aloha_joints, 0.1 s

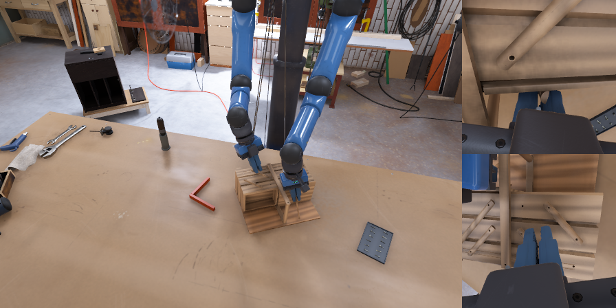R joints -12 31 74 21 -91 -25, 636 -17 190, 14 40 -91, 65 -73 -21, 7. L joints -11 45 33 -11 -82 -144, 653 147 92, -1 21 -98, -38 90 20, 9. Torso joints 735. Base. Camera 1397 104 948, -72 -21 -67, -27 96 -1
[-0.194, 0.793, 0.577, -0.201, -1.435, -2.520, 0.09, -0.208, 0.544, 1.286, 0.369, -1.589, -0.433, 0.08, 0.735, 0.000, 0.000, 0.000]

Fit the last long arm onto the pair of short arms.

[-0.194, 0.792, 0.578, -0.201, -1.435, -2.519, 0.07, -0.208, 0.544, 1.287, 0.369, -1.589, -0.433, 0.09, 0.735, 0.000, 0.000, 0.000]
